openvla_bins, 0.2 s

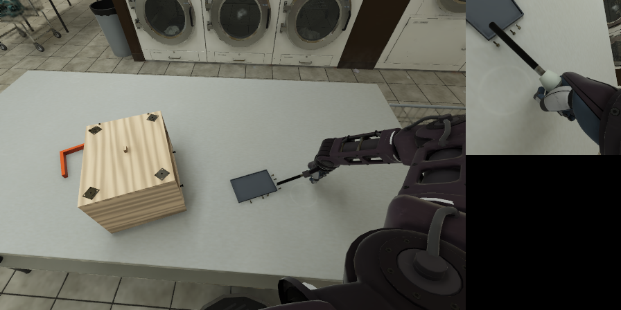R 298 96 767, 32 81 48, -15 -46 87, 0, tips 30 53 86, 17 30 60, 5 29 59, -8 25 55, -18 24 54. Base. Head -26 51. Camera 699, 0 -62 -78

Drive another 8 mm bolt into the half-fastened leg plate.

146 120 139 137 119 114 0 128 128 128 128 128 128 128 128 128 128 128 128 129 128 127 128 128 128 128 128
